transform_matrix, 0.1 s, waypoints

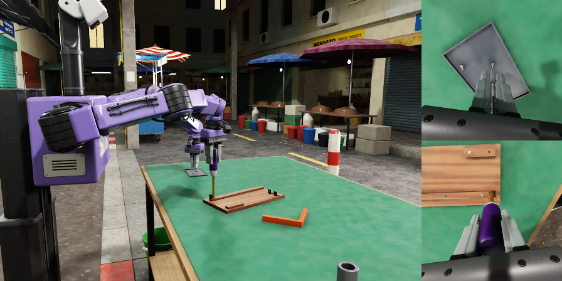R 521 105 938, -1 2 -100, -84 -54 0, 31. L 520 594 803, 0 0 -100, -80 60 0, 9. Base. Camera 269 -1093 1203, 20 97 -15, 98 -20 0
right matrix: 0.539 -0.842 -0.010 0.521 -0.842 -0.539 0.016 0.105 -0.018 0.000 -1.000 0.938; gripper: 0.031
left matrix: -0.599 -0.801 -0.002 0.520 -0.801 0.599 -0.001 0.594 0.002 0.001 -1.000 0.803; gripper: 0.009
base: 0.000 0.000 0.000

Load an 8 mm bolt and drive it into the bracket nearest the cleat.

right matrix: 0.539 -0.842 -0.014 0.519 -0.842 -0.540 0.028 0.105 -0.031 -0.004 -1.000 0.937; gripper: 0.022
left matrix: -0.599 -0.801 -0.003 0.520 -0.801 0.599 -0.003 0.594 0.004 0.001 -1.000 0.803; gripper: 0.019
